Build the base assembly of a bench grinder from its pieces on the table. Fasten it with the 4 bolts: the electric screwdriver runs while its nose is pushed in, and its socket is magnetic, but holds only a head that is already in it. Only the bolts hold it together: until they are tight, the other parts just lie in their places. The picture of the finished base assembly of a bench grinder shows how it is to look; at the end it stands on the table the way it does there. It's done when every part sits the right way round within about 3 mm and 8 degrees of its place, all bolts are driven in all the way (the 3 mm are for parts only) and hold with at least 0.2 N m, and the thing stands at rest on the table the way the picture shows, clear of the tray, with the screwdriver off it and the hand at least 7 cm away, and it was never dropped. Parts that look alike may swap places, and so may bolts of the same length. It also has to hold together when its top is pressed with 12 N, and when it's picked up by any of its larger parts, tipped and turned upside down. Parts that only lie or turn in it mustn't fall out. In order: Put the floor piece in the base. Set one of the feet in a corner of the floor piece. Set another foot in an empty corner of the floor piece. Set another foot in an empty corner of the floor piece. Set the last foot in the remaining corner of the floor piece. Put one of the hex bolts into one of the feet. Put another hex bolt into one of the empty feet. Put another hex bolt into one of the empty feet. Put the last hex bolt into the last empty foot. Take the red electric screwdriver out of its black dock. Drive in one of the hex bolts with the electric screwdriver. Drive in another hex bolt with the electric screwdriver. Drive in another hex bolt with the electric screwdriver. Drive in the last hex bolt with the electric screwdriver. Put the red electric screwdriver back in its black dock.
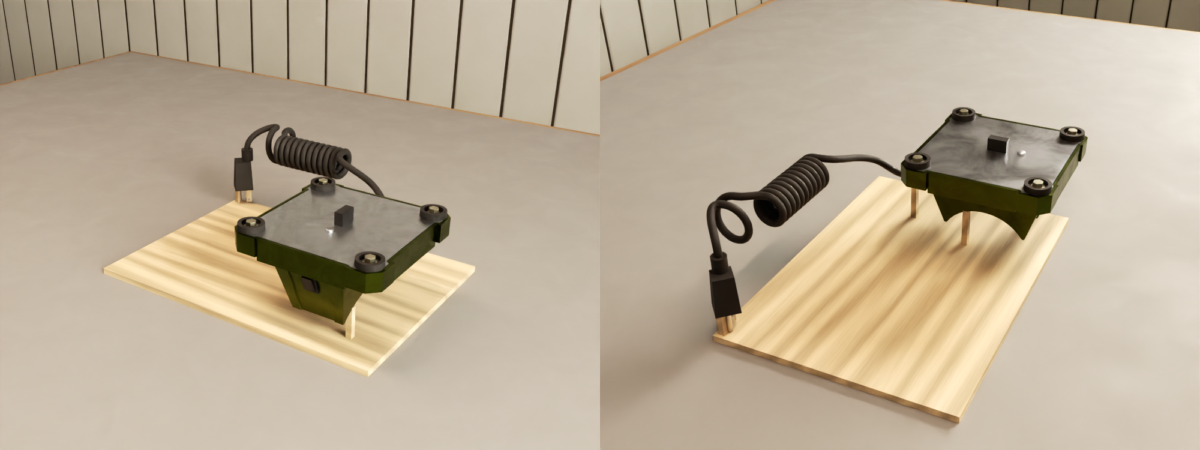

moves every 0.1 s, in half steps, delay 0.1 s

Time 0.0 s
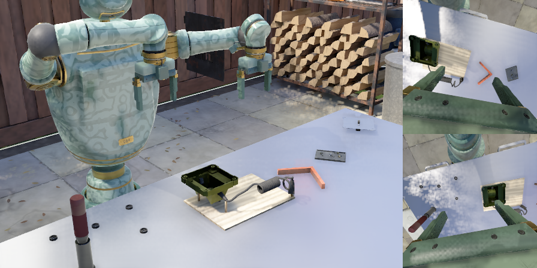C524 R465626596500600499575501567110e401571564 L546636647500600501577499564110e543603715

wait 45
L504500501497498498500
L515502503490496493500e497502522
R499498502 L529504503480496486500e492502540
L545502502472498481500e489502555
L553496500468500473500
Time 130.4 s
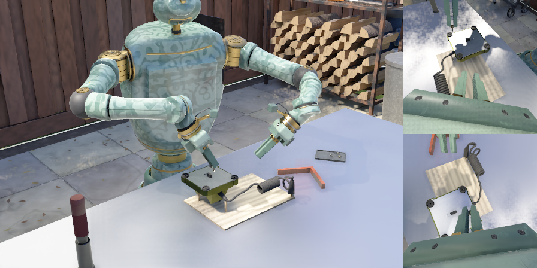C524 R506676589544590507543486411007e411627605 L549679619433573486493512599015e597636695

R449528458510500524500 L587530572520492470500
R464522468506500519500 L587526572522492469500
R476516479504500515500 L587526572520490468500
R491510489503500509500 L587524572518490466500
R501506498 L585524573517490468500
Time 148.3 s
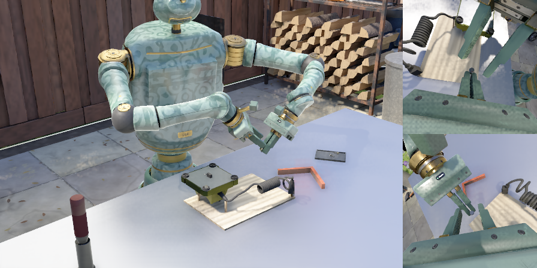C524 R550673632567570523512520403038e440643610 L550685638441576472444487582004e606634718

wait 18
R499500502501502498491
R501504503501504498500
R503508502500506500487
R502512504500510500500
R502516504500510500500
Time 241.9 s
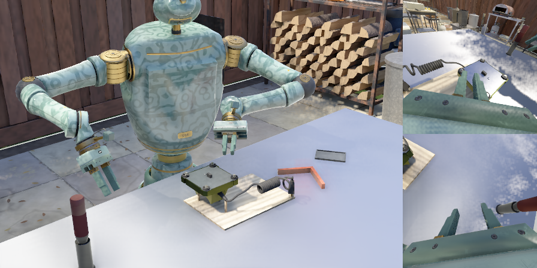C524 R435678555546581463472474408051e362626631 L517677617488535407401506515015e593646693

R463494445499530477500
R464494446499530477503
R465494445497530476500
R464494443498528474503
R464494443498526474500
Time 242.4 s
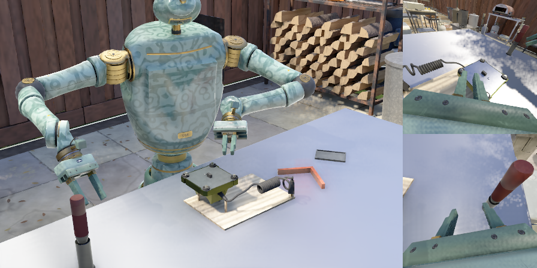C524 R424676538551569448441484421061e362628631 L517677617488535407401506515015e593646693

R467492446498526474500
R471492454499522477500
R476492461499518480503
R480494469499514484500
R487498474499512487500e508502491
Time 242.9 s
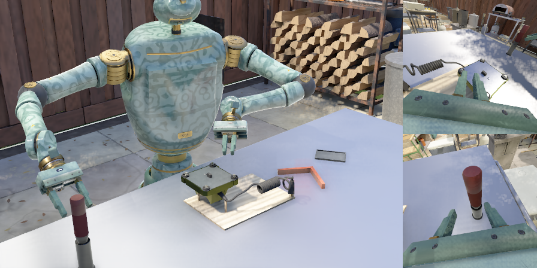C524 R417674527553559439426496433064e364631629 L517677617488535407401506515015e593646693

R495502479
R502502487499502497500
R505504493
hold
hold
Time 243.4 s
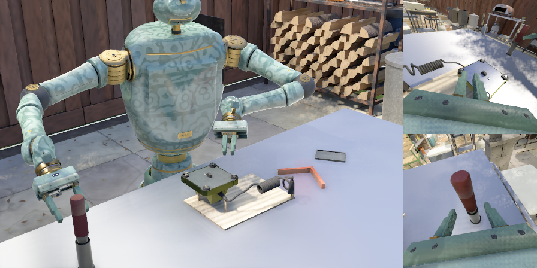C524 R417675524553557438425498434064e366632627 L517677617488535407401506515015e593646693

hold
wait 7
R500500500500502500503
R505504493
R512510486500500500491
R520518478
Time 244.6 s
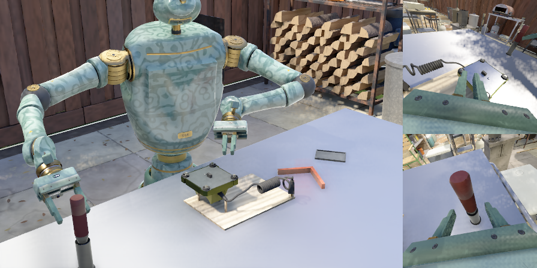C524 R418676523553557437424498435056e367633626 L517677617488535407401506515015e593646693

R524524473
R523522474
R518518481
R513512487
R508508491
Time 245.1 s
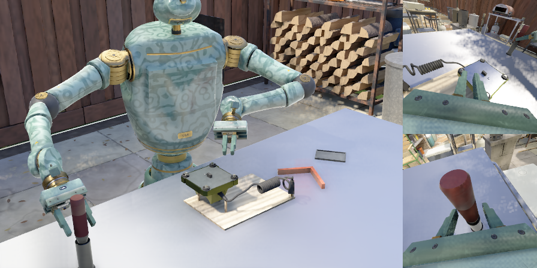C524 R424682517553557438425498434056e375637620 L517677617488535407401506515015e593646693

R503504495
hold
hold
R499498502500500500460
R499498502500500500460
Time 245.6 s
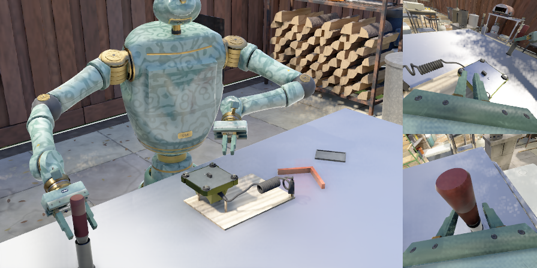C524 R424682516553557437425498434039e376637619 L517677617488535407401506515015e593646693

R500498500500500500461
hold
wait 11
R500490500
R502478501
R501458503
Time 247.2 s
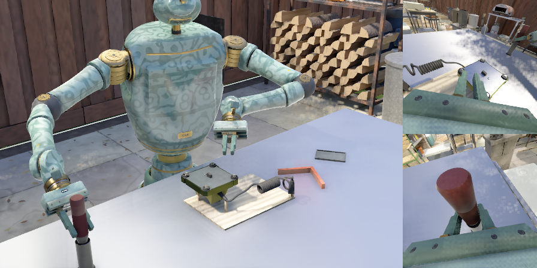C524 R424681516553558438425498434036e376636619 L517677617488535407401506515015e593646693

R499442504
R496430502
R499426502
R504426505
R512426511500496500500
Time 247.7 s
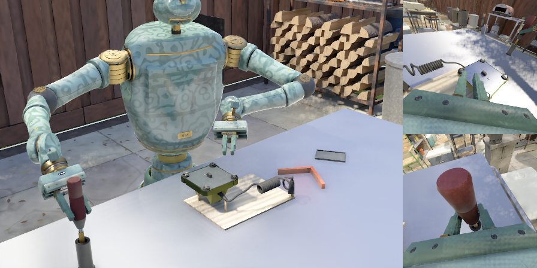C524 R424666516553558438425498434036e373629620 L517677617488535407401506515015e593646693

R535442527501488503500
R563466543502478504500
R582482554502472504500
R589490561502470504500
R593492566503468502500
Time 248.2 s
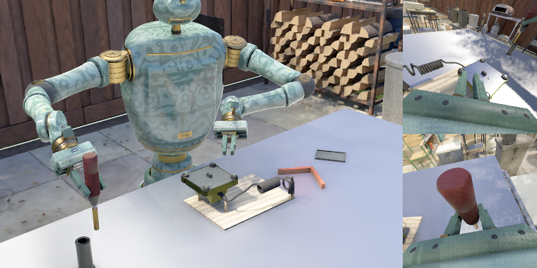C524 R438656526560560448436497423036e373626620 L517677617488535407401506515015e593646693

R595490570503466502500e515492489
R596492568502466501500
R597494567502468501500
R594496567502468501500
R590494567501466498500
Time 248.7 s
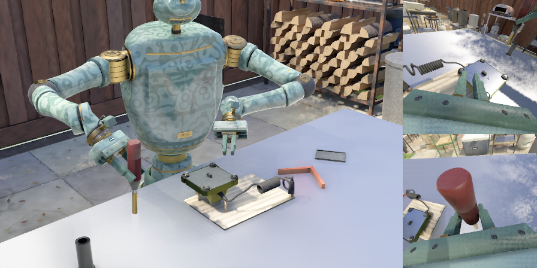C524 R464655543571563469462498408036e379625616 L517677617488535407401506515015e593646693

R590496567501466498500
R592496563499468497500
R592496563501468496500
R588494566501468496500e548502480
R584492565501470496500
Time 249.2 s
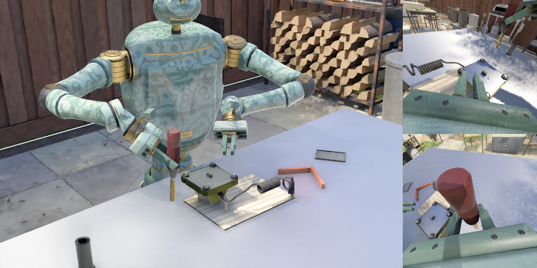C524 R488654560578562492491499400036e390627611 L517677617488535407401506515015e593646693

R581492563499472494500
R571496556499474494500
R558496547499478494500
R540494537501484496500
R526494530499490497500
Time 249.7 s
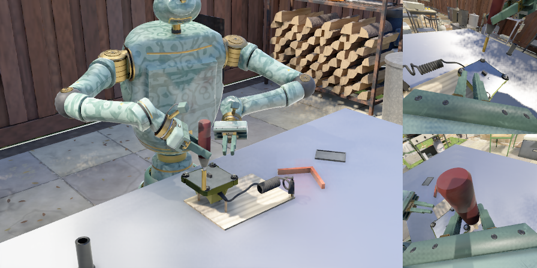C524 R507654575580558511515498401036e401629607 L517677617488535407401506515015e593645693

R510498521499494497500
R501502516
R496500509
R497498505
hold
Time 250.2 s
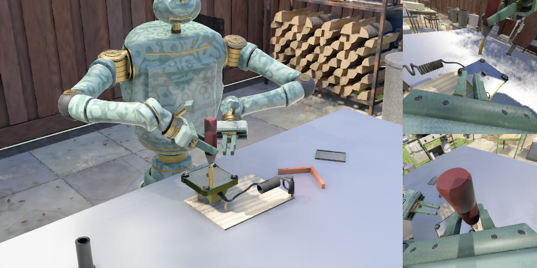C524 R509654579581557514519498402036e401630607 L517677617488535407401506515015e593645693

hold
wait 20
R498498503
R498498511496500502500
R496500519494500505500
R496502531490500508500
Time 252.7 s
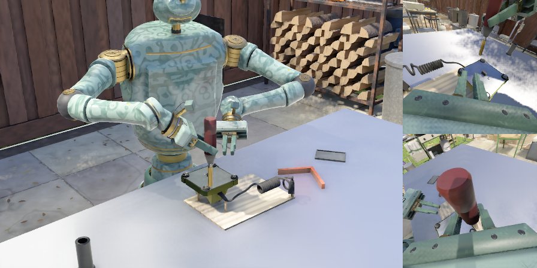C524 R509655581579559513519496402036e400629607 L517677617488535407401506515015e593645693

R493506534487500508500
R495508528491500506500
R495508518495500504500
R499508512495500504500
R502506508495500504500
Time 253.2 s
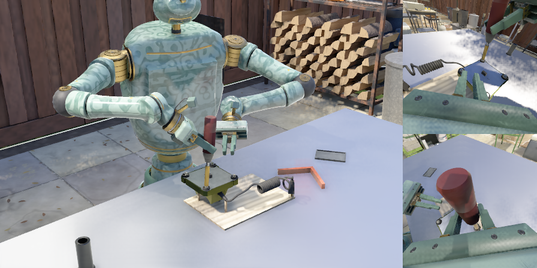C524 R508657587576564507519489402036e398627608 L517677617488535407401506515015e593645693

R505508511495498504500
R508510510495498504500e507488497
R506508509495500504500
R504506508498500503500
hold
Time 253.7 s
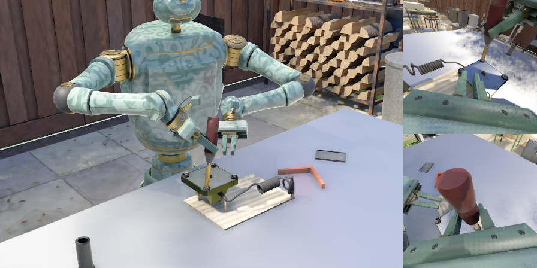C524 R509659589573568504520485403036e399624607 L517677617488535407401506515015e593645693

hold
R497500498505500496500
R493498493509500494500
R489496485514500490500
R485496480518502488500
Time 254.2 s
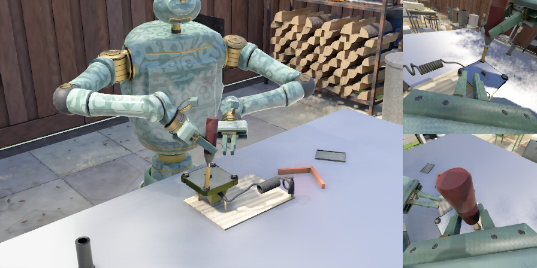C524 R508658587576565508520489403036e398626608 L517677617488535407401506515015e593645693

R485496480518502488500
R485498483515500489500
R491500489509500494500
R497500498
hold
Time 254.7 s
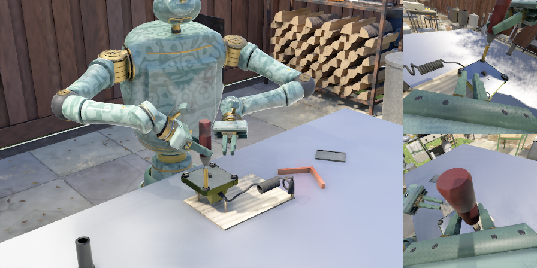C524 R505658583581557514518498402036e396630609 L517677617488535407401506515015e593645693

hold
hold
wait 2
R499504502
R499506502
R500506500
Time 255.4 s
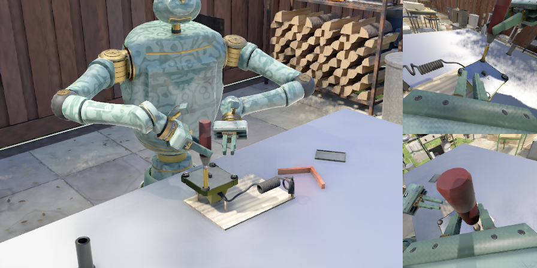C524 R505658584581557514518498402036e396631609 L517677617488535407401506515015e593645693

R500506500
R499506502
R499508502
hold
R497508501
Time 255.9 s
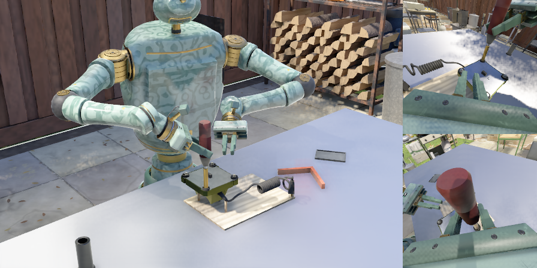C524 R505659584581557514518498402036e396631609 L517677617488535407401506515015e593645693

R498508499
hold
R502508501
R502508501
R502508501
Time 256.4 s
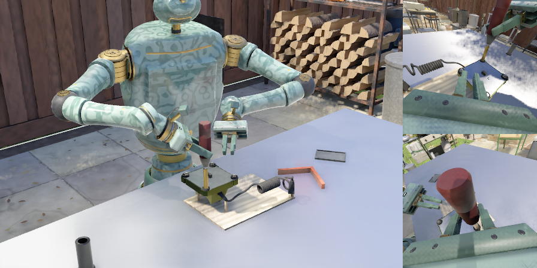C524 R505659584581557514518498402036e396631609 L517677617488535407401506515015e593645693

R500508500
R499508502
hold
R500508500
R500510500
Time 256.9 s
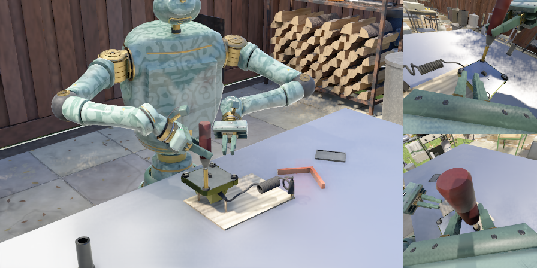C524 R505659584581557514518498402036e396631609 L517677617488535407401506515015e593645693

hold
hold
hold
hold
hold
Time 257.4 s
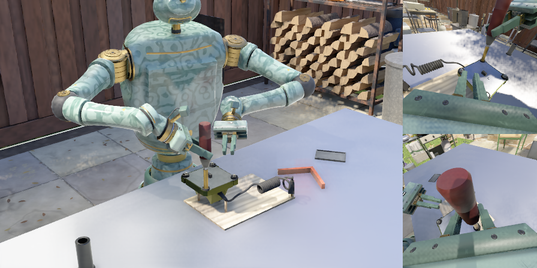C524 R505660584581557514518498402036e396631609 L517677617488535407401506515015e593645693

R500508500
R500510500
hold
hold
hold
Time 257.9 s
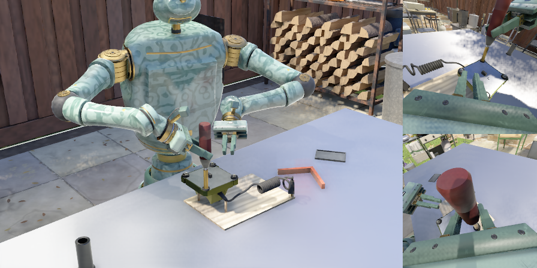C524 R505660584581557514519498402036e396632609 L517677617488535407401506515015e593645693

hold
hold
hold
hold
Re507554507
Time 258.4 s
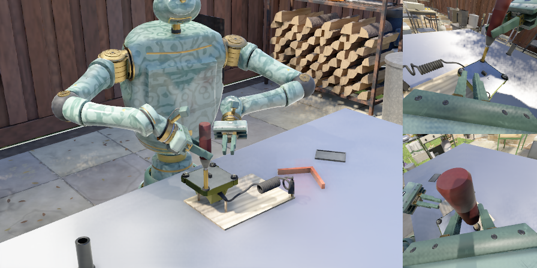C524 R505660584581557514519498402036e396632609 L517677617488535407401506515015e593645693

hold
R498508499
hold
hold
hold
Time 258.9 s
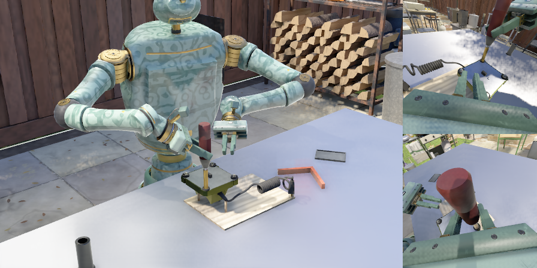C524 R505660584581557514518498402036e397638610 L517677617488535407401506515015e593646693

hold
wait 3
R500502500 L500496500
R502492501 L500490500
R501480503 L500486500
R501472503 L499488502
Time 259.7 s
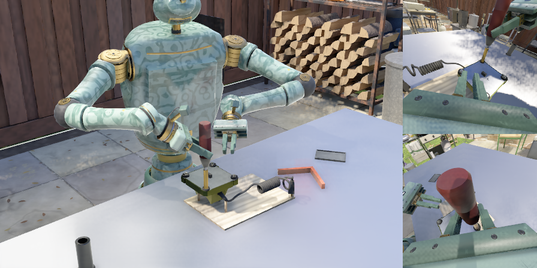C524 R505659584580558514518498402036e397637610 L517676617488535407401506515015e593645693

R502466511
R506472526498502499500 L499494502
R514484543498506499500
R519492561501508498500
R521496575501508498500
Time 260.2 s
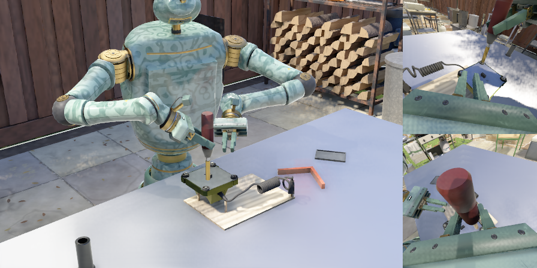C524 R508654592581558511515498401036e395635610 L517675617488535407401506515015e593644693

R524496582500510500500
R525496580500508500500
R521496572501508498500
R514498558501506498500
R508500544500504500500
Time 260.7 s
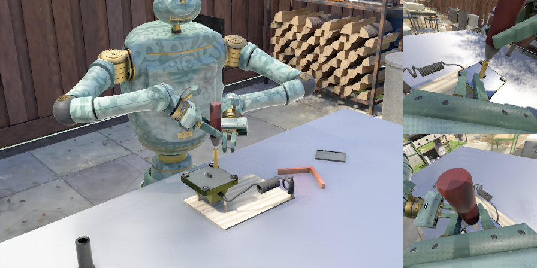C524 R514654611582557504507498400036e397635609 L517675617488535407401506515015e593644693

R502502533
R497502522
R495502511
R497500505
hold
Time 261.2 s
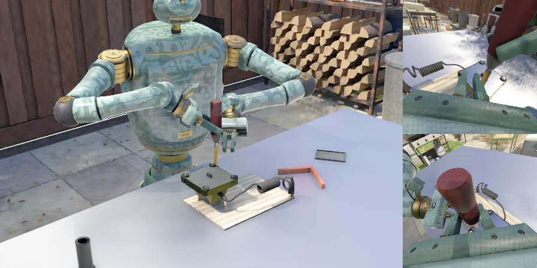C524 R514655616582558504506498400036e397636609 L517675617488535407401506515015e593644693

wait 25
R498498503
R492498512498502496500
R486498520496502492500
R478500529494500488500
R473502532493500485500
